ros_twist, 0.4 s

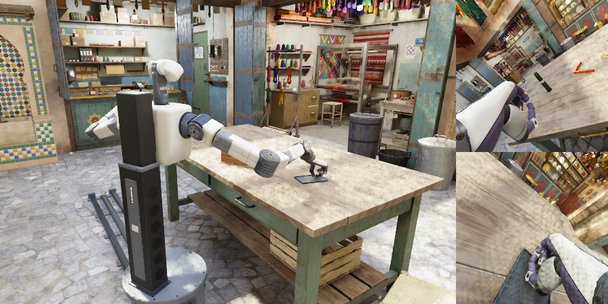R 559 -630 1, 10 -8 -99, 80 -58 13, 0, tips 17 39 106, 19 52 108, 6 43 71, -10 41 63, -21 39 57. L 480 461 252, 42 -7 -91, -89 16 -42, 0, tips 17 -41 106, 20 -50 107, 7 -44 64, -11 -43 57, -21 -41 52. Base. Camera -1023 -1104 609, 80 53 -28, 56 -83 -1

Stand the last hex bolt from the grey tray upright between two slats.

right_twist: {linear: {x: -0.001, y: 0.001, z: 0.051}, angular: {x: 0.00, y: 0.00, z: 0.00}}
right_gripper: {position: 0.000}
right_thumb: {thumb_x: 0.000, thumb_y: 0.000, thumb_z: 0.000}
right_index: {index_x: 0.000, index_y: 0.000, index_z: 0.000}
right_middle: {middle_x: 0.000, middle_y: 0.000, middle_z: -0.003}
right_ring: {ring_x: 0.000, ring_y: 0.000, ring_z: 0.000}
right_little: {little_x: 0.000, little_y: 0.000, little_z: 0.000}
left_twist: {linear: {x: 0.000, y: 0.000, z: 0.000}, angular: {x: 0.00, y: 0.00, z: 0.00}}
left_gripper: {position: 0.000}
left_thumb: {thumb_x: 0.000, thumb_y: 0.000, thumb_z: 0.000}
left_index: {index_x: 0.000, index_y: 0.000, index_z: 0.000}
left_middle: {middle_x: 0.000, middle_y: 0.000, middle_z: 0.000}
left_ring: {ring_x: 0.000, ring_y: 0.000, ring_z: 0.000}
left_little: {little_x: 0.000, little_y: 0.000, little_z: 0.000}
cmd_vel: {linear: {x: 0.000, y: 0.000}, angular: {z: 0.000}}
